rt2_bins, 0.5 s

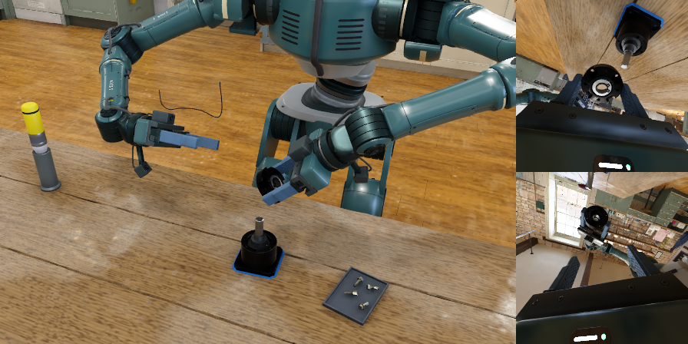R 407 -143 199, 0 100 0, -87 0 -50, 86. L 436 19 166, -1 -73 -68, 97 15 -17, 68. Base. Camera 1140 262 676, -78 -31 -55, -37 93 1

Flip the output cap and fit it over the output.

0 128 128 128 128 128 128 55 137 123 119 181 99 80 128 128 128 128
